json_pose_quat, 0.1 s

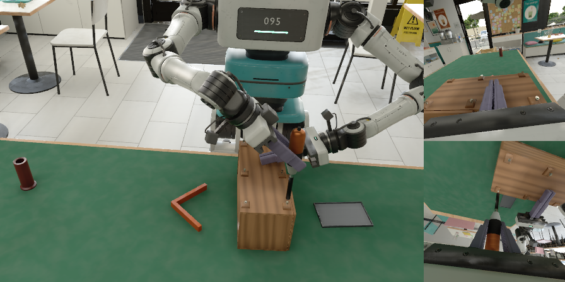R 570 61 286, -13 70 -70, -98 -18 0, 33. L 401 3 152, 16 -94 -29, -99 -17 -1, 2. Base. Camera 1275 -68 813, -82 -8 -57, -10 99 1
{"right": {"position": [0.570, 0.061, 0.286], "rotation": [0.247, -0.707, 0.591, 0.298], "gripper": 0.033}, "left": {"position": [0.401, 0.003, 0.152], "rotation": [0.383, 0.611, -0.519, 0.458], "gripper": 0.002}, "base": [0.000, 0.000, 0.000]}

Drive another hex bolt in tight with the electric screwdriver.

{"right": {"position": [0.572, 0.060, 0.282], "rotation": [0.248, -0.707, 0.591, 0.298], "gripper": 0.023}, "left": {"position": [0.401, 0.005, 0.142], "rotation": [0.378, 0.619, -0.522, 0.449], "gripper": 0.006}}
